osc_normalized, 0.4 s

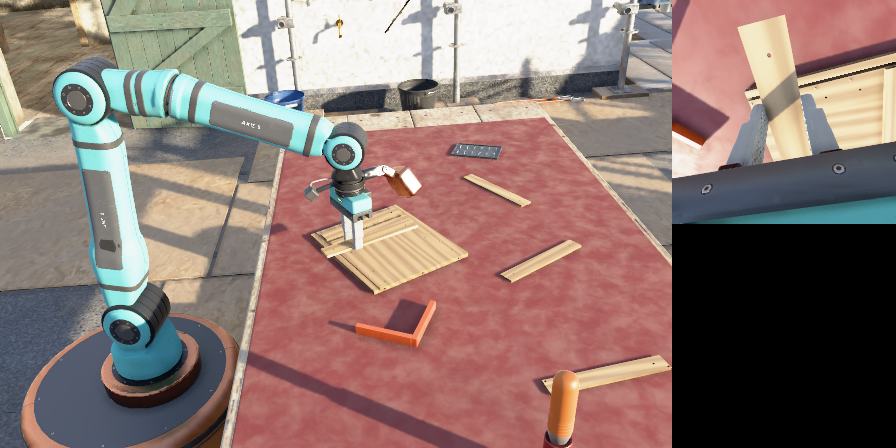R 635 -88 116, 0 -2 -100, -45 89 -1, 33. Base. Camera 653 -1273 832, -4 87 -49, 100 0 -8

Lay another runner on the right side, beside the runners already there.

[0.084, 0.485, -0.016, -0.002, -0.005, 0.036, 0.57, 0.000, 0.000, 0.000]
